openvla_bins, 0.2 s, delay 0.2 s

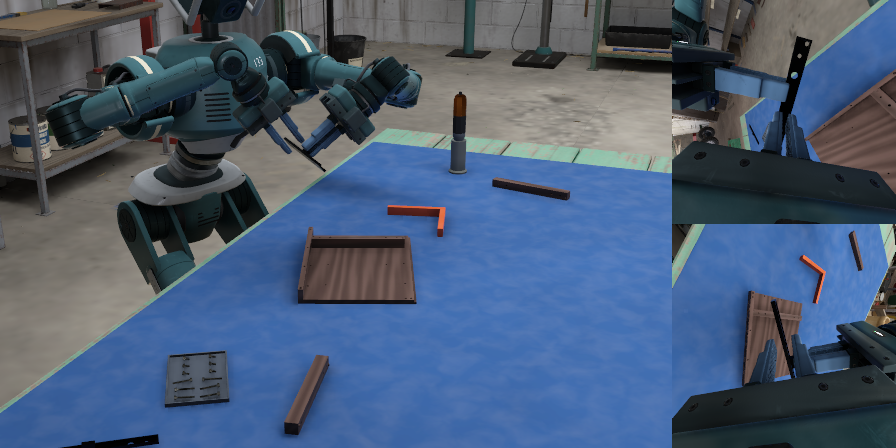R -86 -161 1778, 53 67 52, 75 -66 8, 22. L -48 -148 1754, -74 67 -7, 55 66 52, 7. Base. Camera 747, -1 -93 -37

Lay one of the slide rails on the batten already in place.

105 126 115 121 124 140 51 132 132 132 155 105 124 1 128 128 128
